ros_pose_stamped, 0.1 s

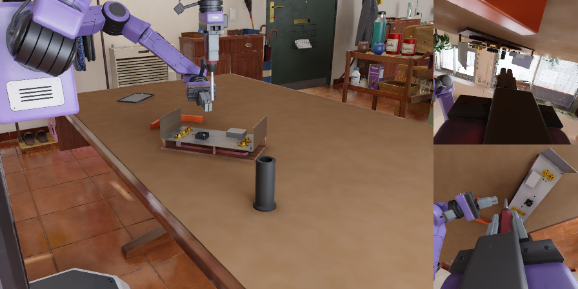R 531 -58 1002, 0 0 -100, -22 -97 0, 28. L 538 -12 841, -24 -93 -28, 97 -25 -1, 2. Base. Camera -7 -1072 1155, 45 82 -35, 88 -48 -2
right_pose: {position: {x: 0.5306, y: -0.0583, z: 1.0020}, orientation: {x: 0.994, y: -0.112, z: -0.001, w: 0.000}}
right_gripper: {position: 0.0283}
left_pose: {position: {x: 0.5377, y: -0.0124, z: 0.8411}, orientation: {x: 0.630, y: 0.491, z: -0.477, w: 0.365}}
left_gripper: {position: 0.0017}
base: {forward: 0.0000, left: 0.0000, turn_left: 0.000}

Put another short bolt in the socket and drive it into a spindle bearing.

right_pose: {position: {x: 0.5304, y: -0.0581, z: 1.0029}, orientation: {x: 0.994, y: -0.112, z: -0.001, w: 0.000}}
right_gripper: {position: 0.0000}
left_pose: {position: {x: 0.5383, y: -0.0230, z: 0.8408}, orientation: {x: 0.620, y: 0.499, z: -0.473, w: 0.378}}
left_gripper: {position: 0.0000}
